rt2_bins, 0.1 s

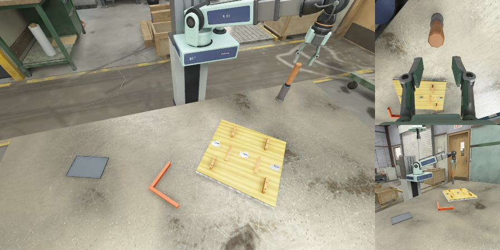R 478 356 258, 0 -1 -100, 61 79 -1, 48. Base. Camera 1029 -334 670, -61 16 -77, 26 96 -1

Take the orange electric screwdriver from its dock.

0 124 130 128 128 128 126 126 128 128 128
